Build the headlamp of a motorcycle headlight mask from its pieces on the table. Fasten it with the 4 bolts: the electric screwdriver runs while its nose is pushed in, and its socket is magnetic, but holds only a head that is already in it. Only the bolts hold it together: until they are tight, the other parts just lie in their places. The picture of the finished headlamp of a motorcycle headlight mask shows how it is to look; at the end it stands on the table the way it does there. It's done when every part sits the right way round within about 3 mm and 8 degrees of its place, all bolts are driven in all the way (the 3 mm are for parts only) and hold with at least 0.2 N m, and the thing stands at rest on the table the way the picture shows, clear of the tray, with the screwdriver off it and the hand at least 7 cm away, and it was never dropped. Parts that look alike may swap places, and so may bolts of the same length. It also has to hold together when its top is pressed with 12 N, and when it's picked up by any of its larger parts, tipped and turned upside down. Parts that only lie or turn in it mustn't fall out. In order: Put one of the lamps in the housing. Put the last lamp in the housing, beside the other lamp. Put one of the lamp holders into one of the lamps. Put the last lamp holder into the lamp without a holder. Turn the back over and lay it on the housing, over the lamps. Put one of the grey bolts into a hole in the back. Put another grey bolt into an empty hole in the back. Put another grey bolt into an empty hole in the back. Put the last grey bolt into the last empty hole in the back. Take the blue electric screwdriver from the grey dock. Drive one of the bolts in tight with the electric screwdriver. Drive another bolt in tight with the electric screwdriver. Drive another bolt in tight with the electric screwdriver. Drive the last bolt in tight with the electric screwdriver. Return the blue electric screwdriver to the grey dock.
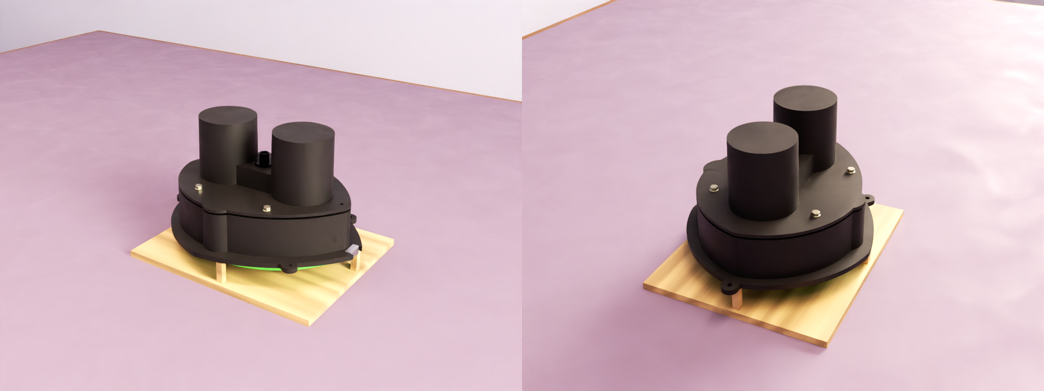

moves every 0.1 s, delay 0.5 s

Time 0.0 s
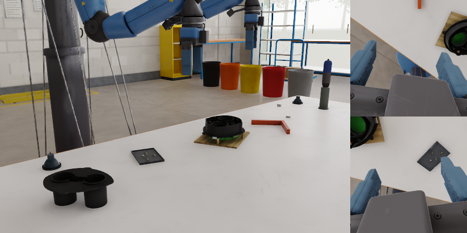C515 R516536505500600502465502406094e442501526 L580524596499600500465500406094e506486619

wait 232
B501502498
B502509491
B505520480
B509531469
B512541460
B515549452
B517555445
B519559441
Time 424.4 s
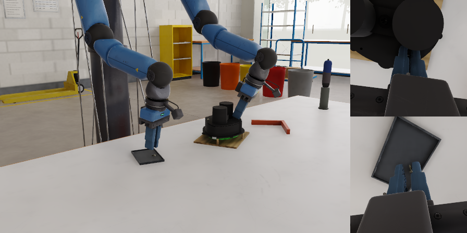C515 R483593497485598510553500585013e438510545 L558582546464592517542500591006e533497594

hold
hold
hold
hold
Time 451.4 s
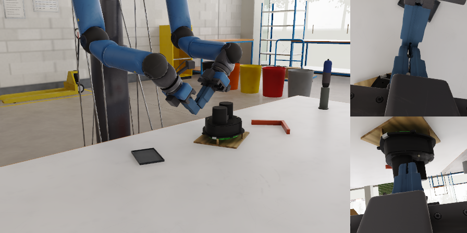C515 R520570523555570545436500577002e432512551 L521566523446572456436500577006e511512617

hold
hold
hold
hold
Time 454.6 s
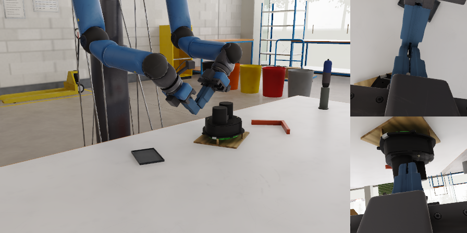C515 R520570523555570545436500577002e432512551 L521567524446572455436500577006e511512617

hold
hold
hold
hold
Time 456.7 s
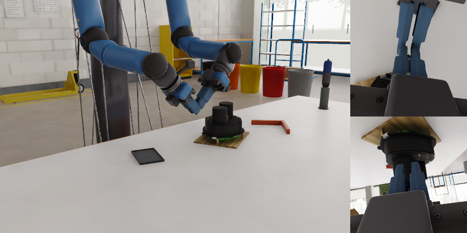C515 R520570523555570545437500578011e432512551 L521567524446572456436500577006e511512617

R498484498 L534499504503526488500
R500491500501499500500 L534502503503530486500
R500497500 L532503503503531486500
L530504504503530486500
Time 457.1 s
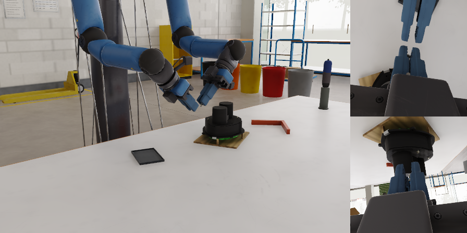C515 R517566521555570545437500577011e431512552 L526564526446573458440501580006e512512617

L530506504503530485500
L524513504503527486500
L516521503502523489500
L507521502501516492500
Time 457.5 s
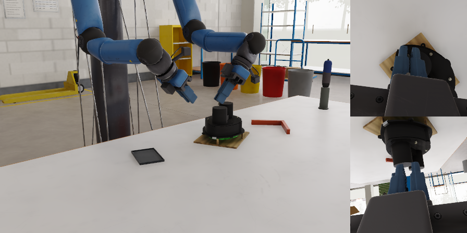C515 R517560520555570545436500577011e430513552 L541564528448583482476506597006e523506604

L501516501500508495500
L499513501
L498510501
L497509501500500500500
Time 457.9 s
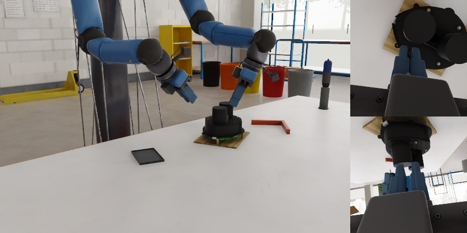C515 R516560520555570546436500577011e430513552 L552569529463593506519502598006e530497591

L497508501
L499505500
hold
hold
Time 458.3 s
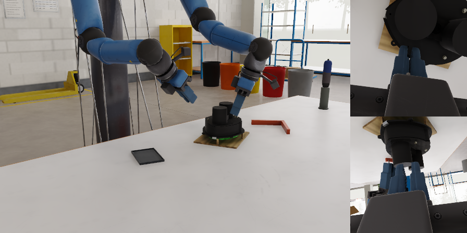C515 R516560520555570546436499577011e430513552 L553576530469595510530499595006e531495588

hold
hold
hold
hold
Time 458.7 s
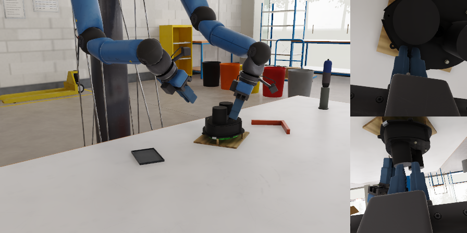C515 R516560520555570546436499577011e430513552 L552579530469595510530499595006e531494587

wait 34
L499501501
L498502501500500501500
L497503501
L498503501500500501500
L498503501
L498502500500500501500
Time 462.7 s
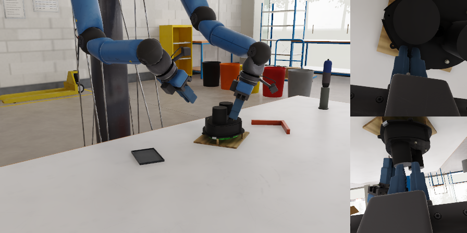C515 R516560520555570546436499577011e430513552 L552579530469595510530499595006e531494587

L498502500
hold
hold
hold
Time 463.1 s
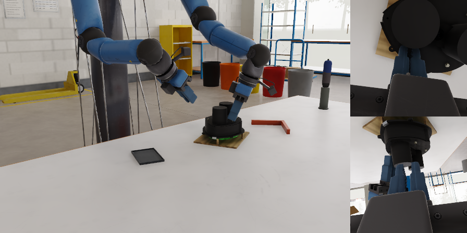C515 R516560520555570546436499577011e430513552 L551580530468594510530500595006e531494587

hold
hold
L500500501
L500501501
L500501500
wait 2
L500501501
hold
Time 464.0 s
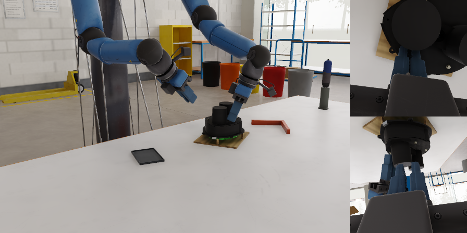C515 R516560520555570546436499577011e430513552 L551581530467594511530500595006e531493586

L499500501
hold
L499501500
hold
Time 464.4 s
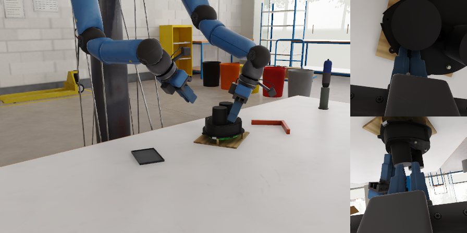C515 R516560520555570546436500577011e430513552 L551581530467594510530500595006e531493586

L500500500
hold
L501500500
L501500501
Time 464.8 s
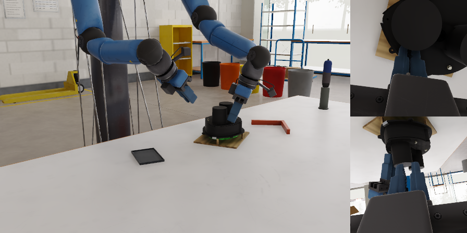C515 R516560520555570546436499577011e430513552 L551581530467594510530500595006e531493586

L500500502
hold
L498501501
hold
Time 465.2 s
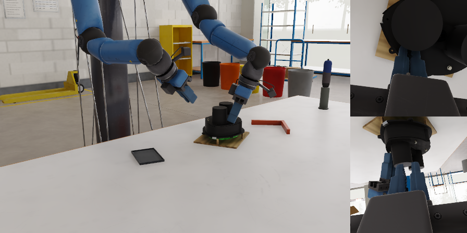C515 R516560520555570546436499577011e430513552 L551582530467594511530500595006e532492585

L498500500
L499501500
L500501501
hold
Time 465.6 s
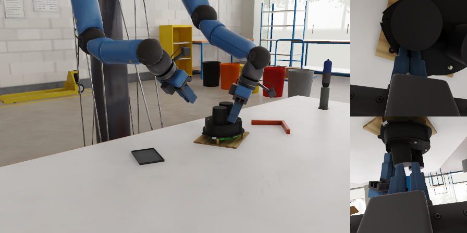C515 R516560520555570546436499577011e430513552 L551582530467594510530500595006e532493586

hold
hold
hold
hold
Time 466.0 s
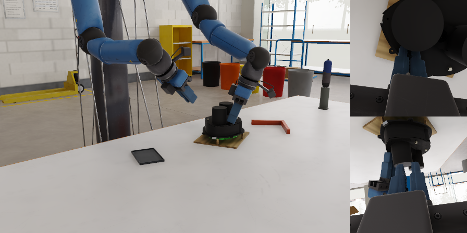C515 R517560520555570546436499577011e430513552 L551582530467594510530500595006e532492585

hold
hold
hold
hold
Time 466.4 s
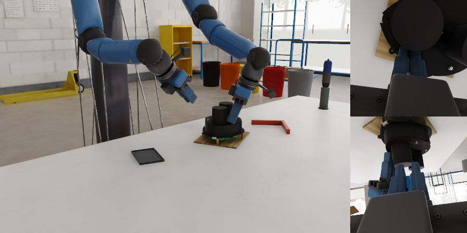C515 R516560520555570546436499577011e430513552 L551582530467594510530500595006e532492585

hold
hold
hold
hold
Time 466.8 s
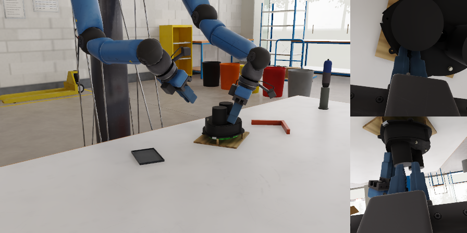C515 R516560520555570546436499577011e430513552 L551582530467594510530500595006e532492585

hold
hold
hold
hold
